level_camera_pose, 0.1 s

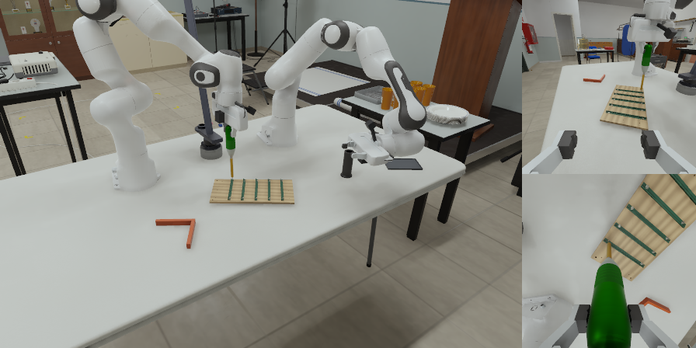R -115 557 1303, -4 100 -3, 56 0 -83, 36. L 320 601 1234, -97 0 -23, -23 -1 97, 64. Camera 786, 0 49 87, 100 0 0
R471639576496600497556500417036 L580650558403500477477499597064

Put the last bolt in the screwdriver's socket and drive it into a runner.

R472641576496600497556500417000
